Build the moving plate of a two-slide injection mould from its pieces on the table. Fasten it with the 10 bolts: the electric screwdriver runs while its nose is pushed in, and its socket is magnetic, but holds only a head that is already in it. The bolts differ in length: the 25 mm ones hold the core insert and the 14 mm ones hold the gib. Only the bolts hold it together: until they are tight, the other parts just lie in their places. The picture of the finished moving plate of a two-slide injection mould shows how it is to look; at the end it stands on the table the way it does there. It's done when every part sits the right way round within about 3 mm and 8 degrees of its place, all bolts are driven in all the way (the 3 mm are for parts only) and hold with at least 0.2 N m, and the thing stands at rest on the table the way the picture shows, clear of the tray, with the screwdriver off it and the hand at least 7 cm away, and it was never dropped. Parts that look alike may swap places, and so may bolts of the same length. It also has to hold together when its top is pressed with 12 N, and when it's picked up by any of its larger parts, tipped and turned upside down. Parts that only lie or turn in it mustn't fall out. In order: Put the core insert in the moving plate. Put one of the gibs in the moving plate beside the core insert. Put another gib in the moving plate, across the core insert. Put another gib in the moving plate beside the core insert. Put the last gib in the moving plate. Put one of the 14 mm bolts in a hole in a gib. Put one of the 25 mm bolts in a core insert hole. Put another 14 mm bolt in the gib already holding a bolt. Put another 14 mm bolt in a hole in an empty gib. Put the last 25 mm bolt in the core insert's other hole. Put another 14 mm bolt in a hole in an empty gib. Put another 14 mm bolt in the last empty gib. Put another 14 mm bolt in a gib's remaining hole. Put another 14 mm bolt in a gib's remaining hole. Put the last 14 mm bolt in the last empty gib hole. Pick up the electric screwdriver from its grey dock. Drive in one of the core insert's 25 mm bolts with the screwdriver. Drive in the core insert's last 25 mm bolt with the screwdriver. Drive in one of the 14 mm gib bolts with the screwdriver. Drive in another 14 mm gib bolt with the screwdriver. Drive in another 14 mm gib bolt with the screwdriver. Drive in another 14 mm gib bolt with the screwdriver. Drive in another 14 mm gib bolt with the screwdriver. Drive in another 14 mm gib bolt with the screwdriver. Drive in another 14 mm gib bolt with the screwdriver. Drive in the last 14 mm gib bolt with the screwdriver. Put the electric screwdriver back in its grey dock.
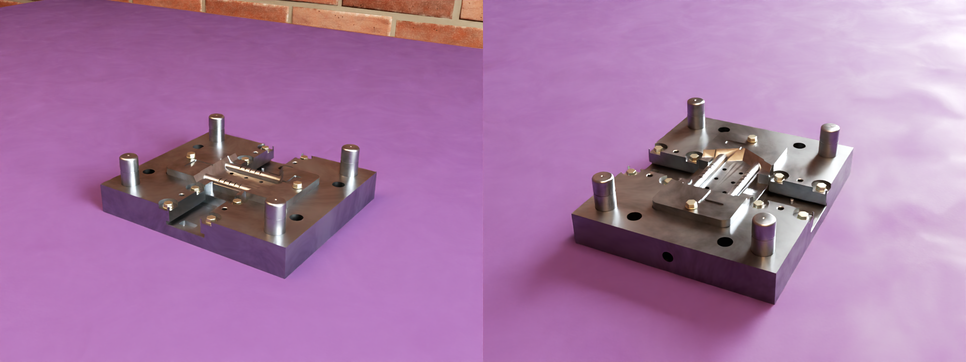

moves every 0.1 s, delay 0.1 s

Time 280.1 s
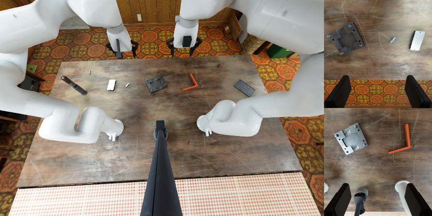C569 R531612365501600500600499505089e602559286 L452625375500600500400500494089e381569295

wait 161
R500500500500501500500 L499501500500500500479
R500502501500503500500 L496504501
R500506503500507501500 L492508502
R499510504499512502500 L485513505500501500500
R499513506499517503500 L479519507
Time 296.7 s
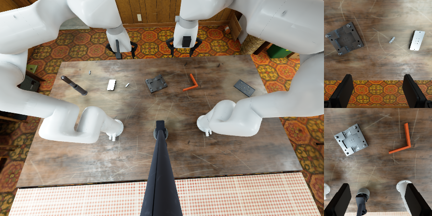C569 R531614366500600500600500498089e601558286 L450627376500600500400500494073e380570295

R498517507499523503500 L470525509500501500500
R497519508498528503500 L466528511500502500500
R496520508498530504500 L462531510500502500500
R497521509498530504500 L461531506e482513492
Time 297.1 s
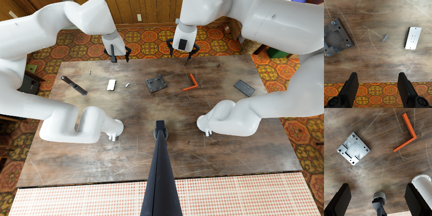C569 R530621369495600498593504462089e599558286 L436638380500600499400500497068e374573293

R498522510497531504500 L460532502501501500500
R498523510496531504500 L461532497501502500500
R498521510496531504500 L464530491
R498522509495531504500 L462530487500502500500
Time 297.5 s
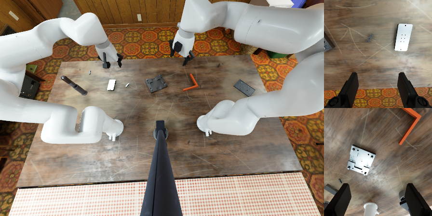C569 R528630373489599497565505424089e595557287 L420652380500600500400500499068e367579286

R498520509495530504500 L467528485
R498521509495530504500 L469528485500501500500e489513478
R498523510494531504500 L473527488500501500500
R498523510494531504500 L479524491
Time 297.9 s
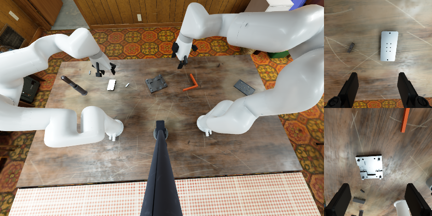C569 R528640377482598495525500403089e591557290 L405664374501600500400501501068e362584277

R497523510493531503500 L487520494
R496522510492530503500 L492516496
R497522509492529503500 L497510498
R498523509491530503500 L498508499
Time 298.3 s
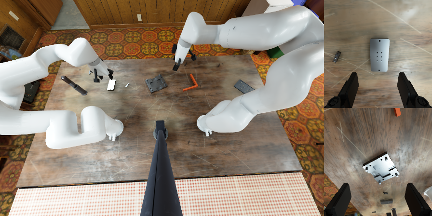C569 R526649382475597494479488403089e586557295 L400672372501600499400501502068e361585275

R497522509491530503500 L500505500
R498522510491530503500 L500503500
R497521510490529503500
R497522510490528503500 L501500500500501500500
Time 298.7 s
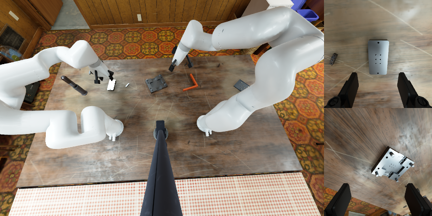C569 R525659386468595493440474424089e580557301 L400674372500600500400500502068e361585276

R497521510490527502500
R498520508490524502500 L500500500
R498517506492519502500
R500516504494515501500
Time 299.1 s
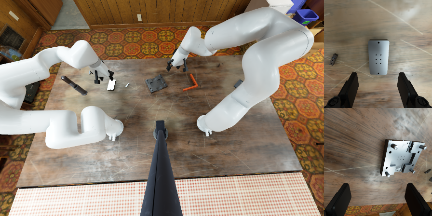C569 R524668390463592491418463456089e575559308 L400674372500600500400500503068e361585276

R500512503497510501500
R499508501499505501500
R499505500
R500503499500500500500
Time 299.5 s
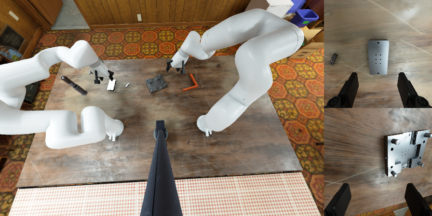C569 R524672391460591492414460469089e573560310 L400674372500600500400500503068e361585276

hold
R500500500
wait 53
L500500500500500500503
L500503498500500500503
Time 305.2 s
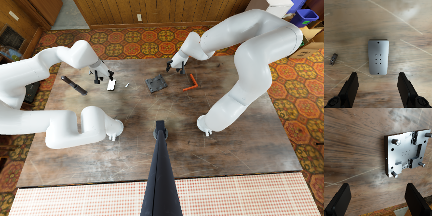C569 R524673391460591492414460469089e573560310 L400674372500600500400500503068e361585276

L500508495500500500503
L500515491500500500497
L499521488e497505495
L500526486
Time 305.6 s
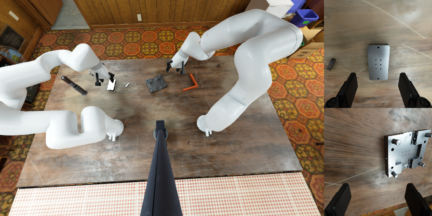C569 R524673391460591492414460469089e573560310 L400679369500600499400500503070e361586275

L500528485
L500526487
L499521491
L500515496
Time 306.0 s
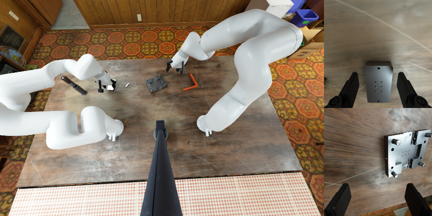C569 R524673391460591492414460469089e573560310 L400691363501600499400501503066e360587274

L500511498
L500506500
L500504500
hold
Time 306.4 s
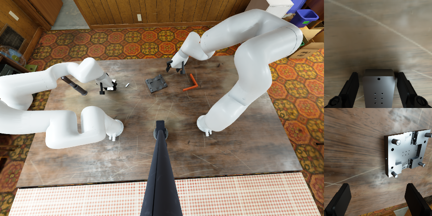C569 R524673391460591492414460469089e573560310 L400694363501600500400501503066e359588276

hold
hold
L499500500
hold
L500500500
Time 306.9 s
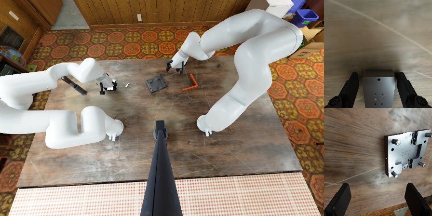C569 R524673391460591492414460469089e573560310 L400695363501600500400501503066e359588276

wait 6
L500500500500500500460
L499500500500500500460
L499500500500500500460
hold
L500500500500500500460
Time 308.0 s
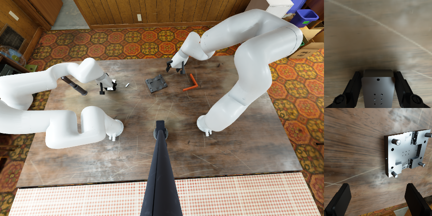C569 R524673391460591492414460469089e573560310 L400695363500600500400500503050e359588276

L500500500500500500490
L500500500500500500490
L500500500500500500490
hold
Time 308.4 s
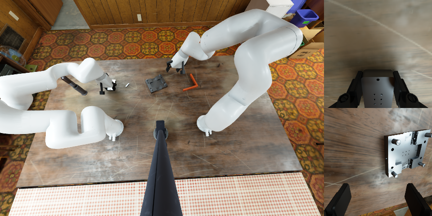C569 R524673391460591492414460469089e573560310 L400695363500600500400500503050e359588276

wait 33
R500500500500500500475
R500498499499501501500 L500497500
R499494498498503503500 L500493500
R499487497497507507500 L500485501e501500491
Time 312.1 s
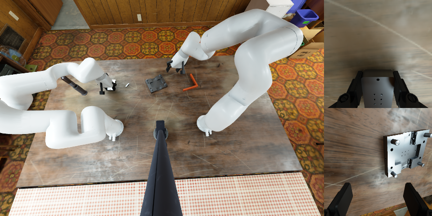C569 R524672390458591491414458471076e574560310 L400694362501600499400501503050e360588275

R498481494496509510500 L500476501501499500500
R498475493493512514500 L502470501501495499500
R496470490490514517500 L505468502501492499500
R496465490488515519500 L508467503500486498500
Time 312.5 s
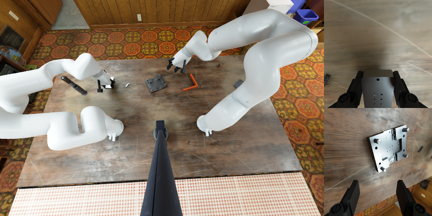C569 R523662387440580492421440491064e580558304 L401683362501600500400501496050e361586269

R494463490487515520500 L511467503500481496500
R496463489485515521500 L515467504500475495500e505496493
R496463488484512520500 L517469503499471495500
R496462488483511521500 L518469503498469495500
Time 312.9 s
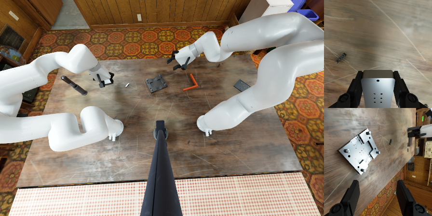C569 R521646382419558493442421521064e587557296 L406670363507600500408507462050e364584267

R495463488483510521500 L517469503498469495500
R496464488482509521500e513501490 L517469504498469494500e507494496
R494464488481507521500 L516469504497469494500
R494465489481505520500 L515470504496469495500
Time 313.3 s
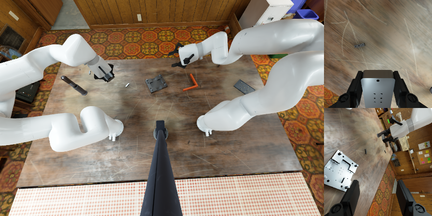C569 R519630377404529494472417549064e592557291 L414658364515599500436510424050e368580265

R494467490482504518500 L517470504496469495500
R494470492485503516500 L518470503495469495500e509492498
R491476492488501513500 L516469504494469494500
R489483494492500509500 L517469504494470494500
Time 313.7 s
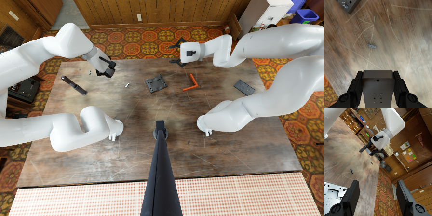C569 R516618374400505495493426567064e594557288 L421645366523597501478506403050e373576264

R488492496495500506500 L518469504493470495500
R489497497497500503500 L518469504492470495500
R492500499 L517470504492470494500
R496499500 L515470504491471494500
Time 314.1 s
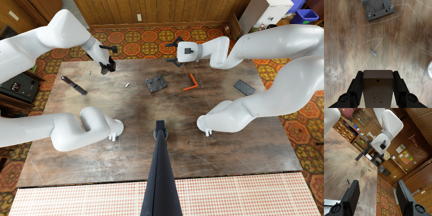C569 R511615372400499495497430571064e594557289 L429633367531595502523495403050e379572264

L516470504490471495500e512491502
R500500500 L517470504490471495500
L518470504489471495500
L518470504489472494500
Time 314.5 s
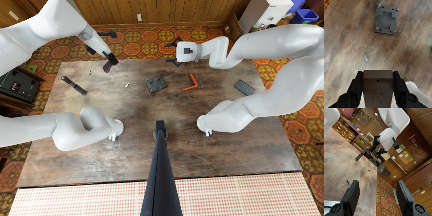C569 R511616372400499494497430571064e594557289 L436621369538593503561477424050e385568264

L518472503488473494500
L519477503487473492500
L522481503487474489500
L522490504487477487500e502499502
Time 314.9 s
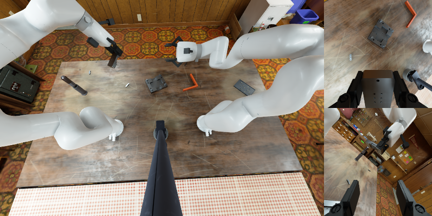C569 R511616373400499495497430571064e594557289 L445611370548588503581458460050e390565265

L525495504487478484500
L528503503486480481500
L530506504485482478500
L530509504484484477500
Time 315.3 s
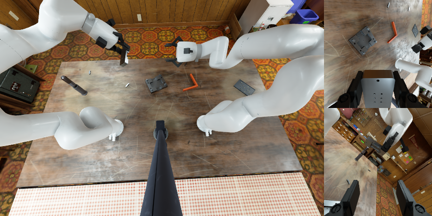C569 R511616373400499495497430571064e594557289 L457611372568573504573432495050e389565266

L530509504483485477500
L529509504482486477500
L530510504481487477500
L530511505480489477500e495499523
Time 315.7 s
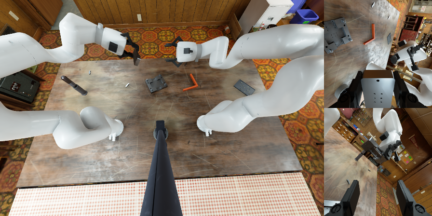C569 R511616372400499495497430571064e594557289 L471615374588547505544415529050e388564271

L529510506480491477500
L528509506480493478500
L529509504480495478500
L529507504482496481500
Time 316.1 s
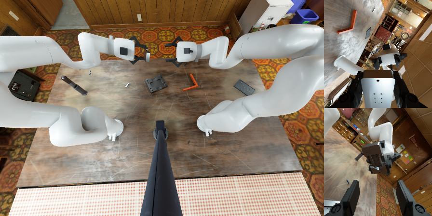C569 R511616372400499495497430571064e594557289 L483619376598519505513419557050e390563284

L527506504485498484500
L523503503490499489500e518496522
L519502502494499493500
L514501501497500496500
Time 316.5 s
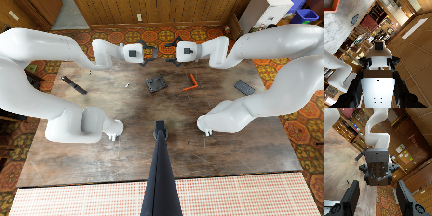C569 R511616372400499495497430571064e594557289 L494621378600503506498429570050e398561294

L509500499
L503500501
hold
L501499500499500500500
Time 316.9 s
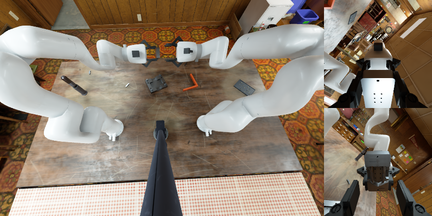C569 R511616372400499495497430571064e594557289 L496622377600501505497429571050e401560295

L500499500
hold
hold
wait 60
R499500500500500501500
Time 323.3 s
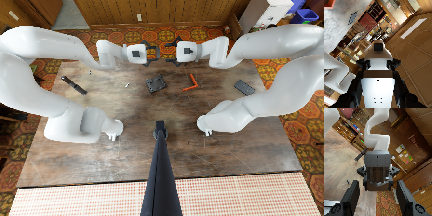C569 R511616372400499495497430571064e594557289 L496622377600502505497430571050e401560295

R496500500500499502500
R492501500500498502500
R489501500500497502500
R487501499500497503500
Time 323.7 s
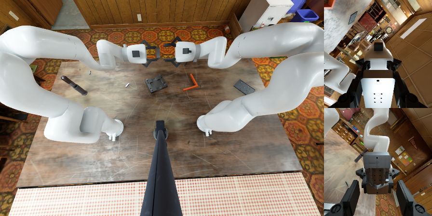C569 R508616373400496492497430571064e591557292 L496622377600502505497430571050e401560295

R485501499500497503500
R486500499500498503500
R489500499
R491500499
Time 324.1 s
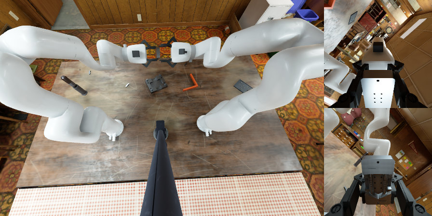C569 R503616372401493489497429571064e588557296 L496622377600502505497430571050e401560295

R493499499
R496499500
R498499500
hold
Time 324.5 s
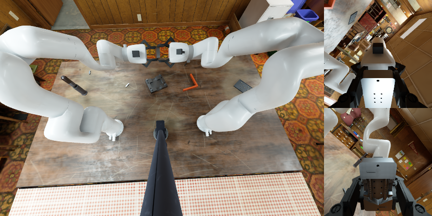C569 R500616372401493489497429571064e588557296 L496622377600502505497430571050e401560295

hold
R500500500500500500460
R500500500500500500460
R500500500500500500460
R500500500500500500460
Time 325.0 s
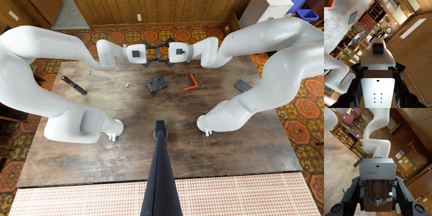C569 R500616372401493489497429571056e588557296 L496622377600502505497430571050e401560295

R500500500500500500460
R500500500500500500490
R500500500500500500490
R500500500500500500490
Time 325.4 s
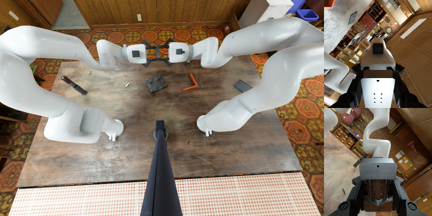C569 R500616372401493489497429571050e588557296 L496622377600502505497430571050e401560295

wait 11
L500500500500500500515
L500500500500500500513
hold
hold
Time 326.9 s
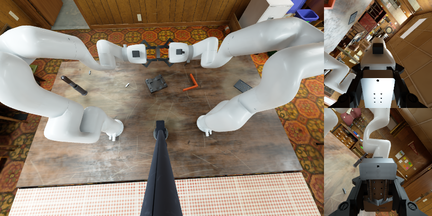C569 R500616372401493489497430571050e587557297 L496622378600501505497430571058e401560295

hold
hold
hold
hold
hold
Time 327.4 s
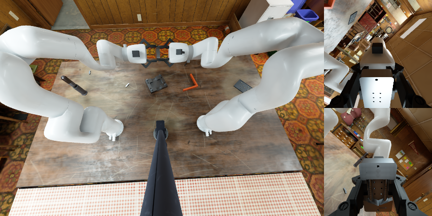C569 R500616372401493489497429571050e588557296 L496622377600501505497430571063e401560295

hold
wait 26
R502499500 L497500500
R504500501 L493499499
R508500502501500500500 L487500499
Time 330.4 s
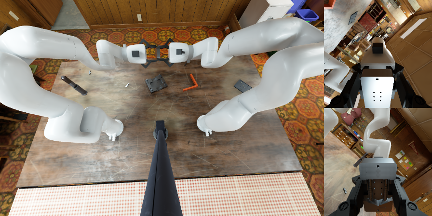C569 R501616372401493489497429571050e588557296 L495622377600502505497430571063e400560294

R510502502503500499500 L483502499499500502493
R511505502507500497500 L477508501499500506500
R509509501512500495500 L473514502498500511500
R505512501517500492500 L472522504497500516500
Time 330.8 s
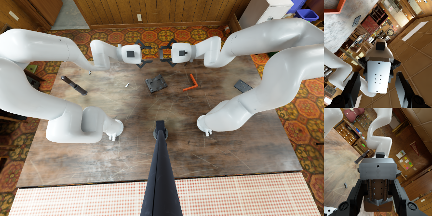C569 R505619373401499489494423563050e589557295 L485625377599510506503431572056e396561290

R501515501522499490500 L471528507497500522500
R497517501526497488500 L469535509496500527500
R496518501527496487500 L469538510495499530500
R495518500528494487500 L469540507495499532500
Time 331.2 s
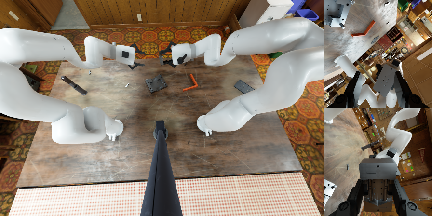C569 R505626373403520488477408531050e590557293 L472639381589545505526441577056e402559287

R495519501529492486500 L465540505496498533500
R495518501527491487500 L463539500496498531500
R495518501527489486500 L462540495496497531500
R495520500526488486500 L462538490496497531500
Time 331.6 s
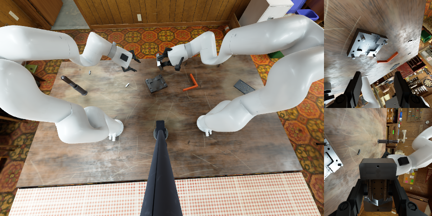C569 R503635373411544488457410488050e589557292 L457656381560580503545463581056e408558286

R494519501526486486500 L461536486497497531500
R494521500524485486500 L462534485497498530500
R494519501523484487500 L465533485497498527500
R495519500522482486500 L469532486498498524500
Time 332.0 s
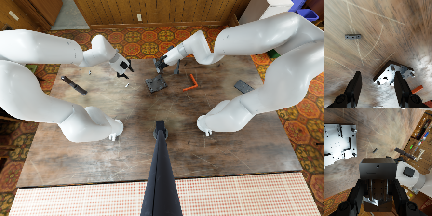C569 R500644373425565490449433446050e586556294 L440670375521598501553488584056e411557286

R496518501521481486500 L476528489499498519500
R496518502521479485500 L483523492499499514500
R495520501519478485500 L489519495499499509500
R494519501517477485500 L494514497
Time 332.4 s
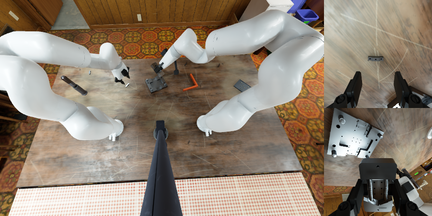C569 R498652374444583492459464416050e581557297 L433680372500600500552500585056e416557290

R496519502515476485500 L498510499
R496518502514476486500 L500505500
R496519501513475486500 L501504500
R495518500511474485500
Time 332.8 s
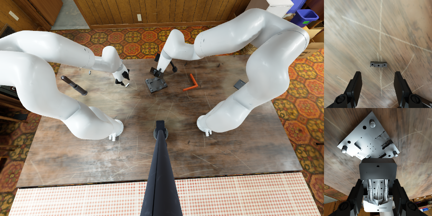C569 R496661374466594495489491401050e574558302 L432683372499600500552501585056e419557292

R496518501509474484500
R495518501507475485500 L500500500
R496519501505476486500
R496519500504480488500e479508509
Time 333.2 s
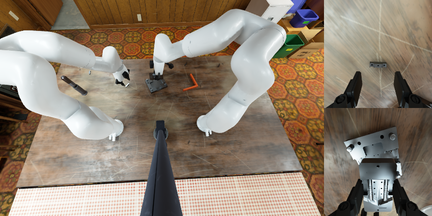C569 R494670375490599497526500404050e565561309 L432684372499600500552501585056e419557292

R497517500503485491500
R499516500501490494500
R500514501500494497500
R499511500500497499500
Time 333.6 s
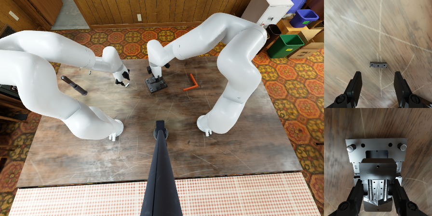C569 R493678375501600499542498409050e559564312 L432684372499600500552501585056e419557292

R499507500
R500503500
R501501500
hold
